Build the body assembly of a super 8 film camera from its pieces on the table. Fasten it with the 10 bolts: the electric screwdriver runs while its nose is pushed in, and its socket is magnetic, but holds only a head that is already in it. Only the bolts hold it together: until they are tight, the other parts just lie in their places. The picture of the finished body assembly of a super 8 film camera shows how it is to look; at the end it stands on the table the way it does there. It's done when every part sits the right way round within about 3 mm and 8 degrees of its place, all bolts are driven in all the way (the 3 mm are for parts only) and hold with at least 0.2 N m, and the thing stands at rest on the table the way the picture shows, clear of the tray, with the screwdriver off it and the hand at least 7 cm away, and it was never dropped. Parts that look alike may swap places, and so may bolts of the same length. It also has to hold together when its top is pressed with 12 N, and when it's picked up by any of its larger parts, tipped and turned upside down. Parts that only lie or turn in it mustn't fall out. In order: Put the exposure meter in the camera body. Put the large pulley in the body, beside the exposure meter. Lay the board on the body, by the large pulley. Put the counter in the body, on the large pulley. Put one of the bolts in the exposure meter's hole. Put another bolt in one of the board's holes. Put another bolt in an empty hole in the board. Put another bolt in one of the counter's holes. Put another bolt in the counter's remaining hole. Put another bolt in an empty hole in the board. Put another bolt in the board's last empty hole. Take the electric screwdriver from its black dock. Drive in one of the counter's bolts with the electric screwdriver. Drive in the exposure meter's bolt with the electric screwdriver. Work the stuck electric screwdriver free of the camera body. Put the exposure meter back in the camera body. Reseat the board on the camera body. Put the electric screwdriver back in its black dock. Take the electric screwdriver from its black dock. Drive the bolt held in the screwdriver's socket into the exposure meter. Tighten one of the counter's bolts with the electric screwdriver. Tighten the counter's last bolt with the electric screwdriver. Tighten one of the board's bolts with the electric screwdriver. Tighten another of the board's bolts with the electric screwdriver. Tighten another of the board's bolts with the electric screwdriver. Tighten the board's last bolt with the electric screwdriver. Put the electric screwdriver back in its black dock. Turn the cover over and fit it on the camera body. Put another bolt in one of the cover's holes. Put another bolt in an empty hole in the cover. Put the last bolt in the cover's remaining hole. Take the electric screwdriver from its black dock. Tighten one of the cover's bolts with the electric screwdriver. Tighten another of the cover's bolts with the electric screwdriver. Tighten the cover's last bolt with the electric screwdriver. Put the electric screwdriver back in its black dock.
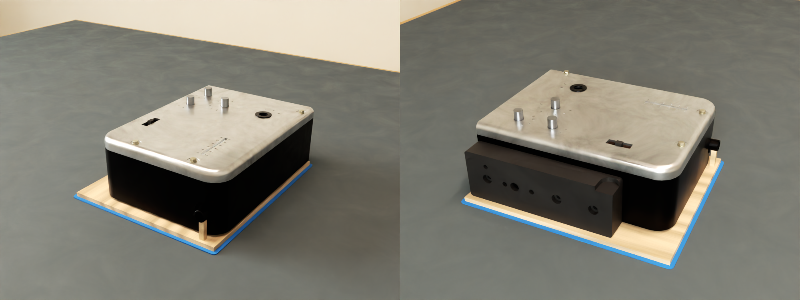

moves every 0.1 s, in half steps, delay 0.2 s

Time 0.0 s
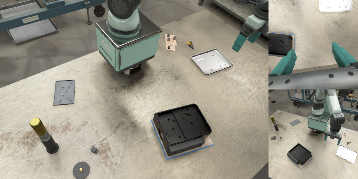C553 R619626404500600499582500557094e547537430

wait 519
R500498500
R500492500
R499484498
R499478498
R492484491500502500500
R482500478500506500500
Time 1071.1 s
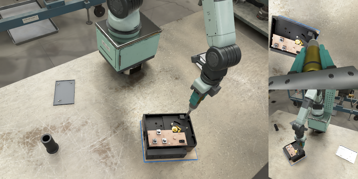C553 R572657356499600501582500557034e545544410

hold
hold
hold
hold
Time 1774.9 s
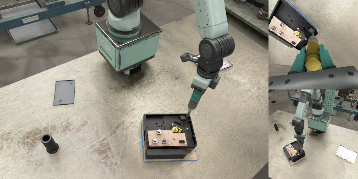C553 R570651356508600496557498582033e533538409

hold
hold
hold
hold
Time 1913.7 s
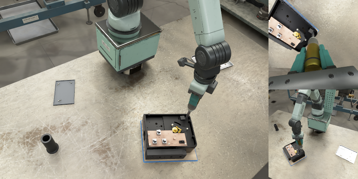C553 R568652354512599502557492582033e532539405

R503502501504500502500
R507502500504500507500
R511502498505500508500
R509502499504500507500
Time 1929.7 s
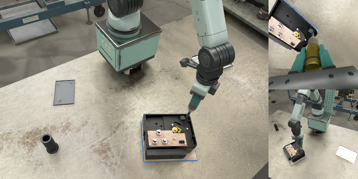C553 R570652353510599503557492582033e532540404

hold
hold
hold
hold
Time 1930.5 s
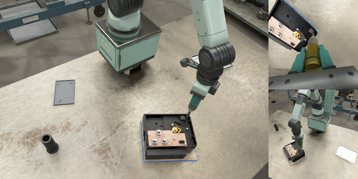C553 R570652353509599504557492582033e533540404

hold
hold
hold
hold
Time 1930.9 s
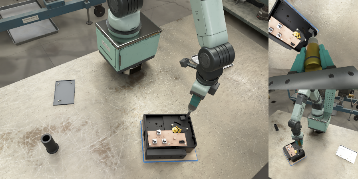C553 R570652353510599504557492582033e532540404

hold
hold
hold
hold
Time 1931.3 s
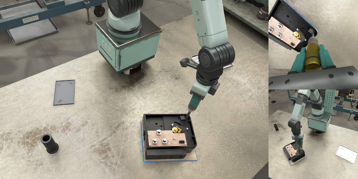C553 R569652353510599504557491582033e532540404

hold
hold
hold
hold
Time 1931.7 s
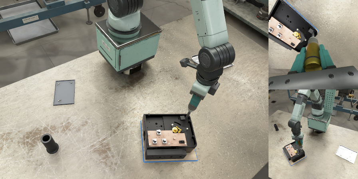C553 R570652353509600504557492582033e533540404

hold
hold
hold
hold
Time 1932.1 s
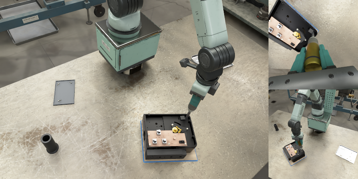C553 R569652353509599504557491582033e532540404

hold
hold
hold
hold
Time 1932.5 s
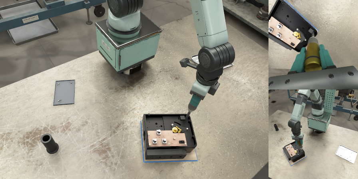C553 R570652353509599504557492582033e532540404

hold
hold
hold
hold
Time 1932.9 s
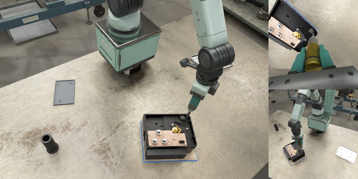C553 R569652353510599504557491582033e532540404

hold
hold
hold
hold
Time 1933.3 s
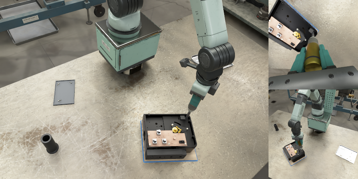C553 R569652353510599504557491582033e532540404

hold
hold
hold
hold
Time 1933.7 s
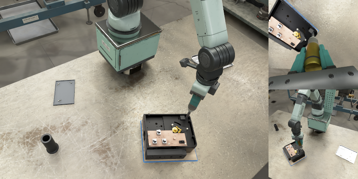C553 R570652353510599503557492582033e532540404

hold
hold
hold
hold
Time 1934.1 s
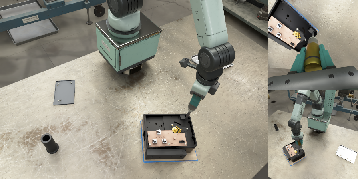C553 R569652353510599504556492582033e532540404

hold
hold
hold
hold
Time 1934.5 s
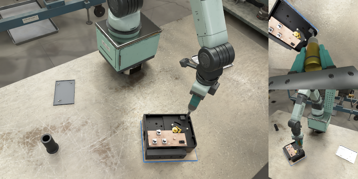C553 R570652353510599504557491582033e532540404

hold
hold
hold
hold
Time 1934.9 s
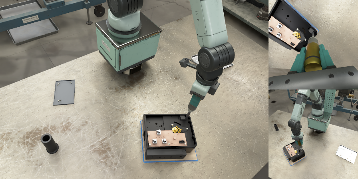C553 R569652353510599504557491582033e532540404

hold
hold
hold
hold
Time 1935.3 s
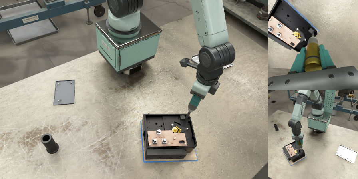C553 R570652353509600503556492583034e532540404

hold
hold
hold
hold
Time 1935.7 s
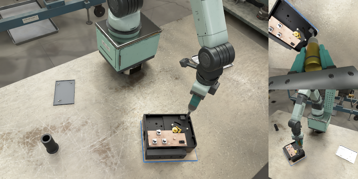C553 R570652353509599503556492582033e532540404

hold
hold
hold
hold
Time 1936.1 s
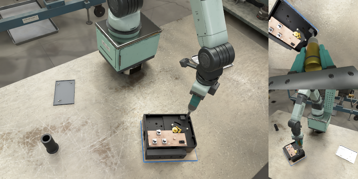C553 R569652353509599504557492582033e532540404

hold
hold
hold
hold
